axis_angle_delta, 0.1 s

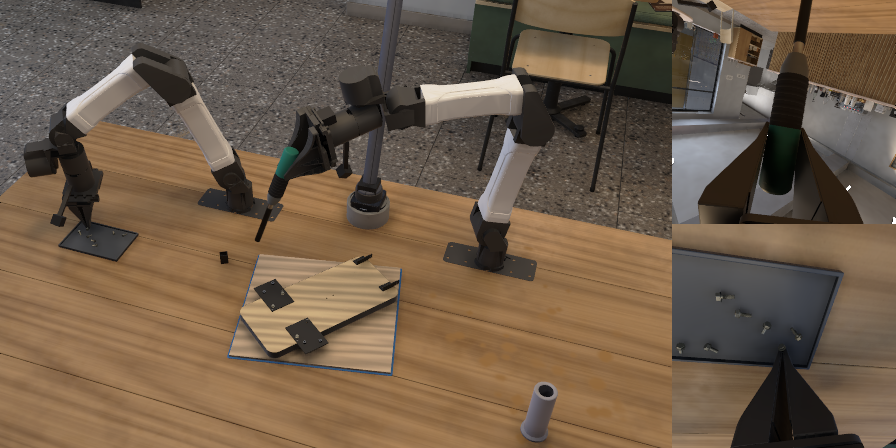R 259 -590 16, -17 -6 -98, 33 -94 0, 1. L 278 -86 303, 65 -72 -23, 73 68 -9, 30. Camera 1355 363 1150, -73 -24 -64, -32 95 1

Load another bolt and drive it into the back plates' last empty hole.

right position: 0.0 0.0 0.0; gripper: 0.0
left position: 0.0 0.0 0.0; gripper: 2.0
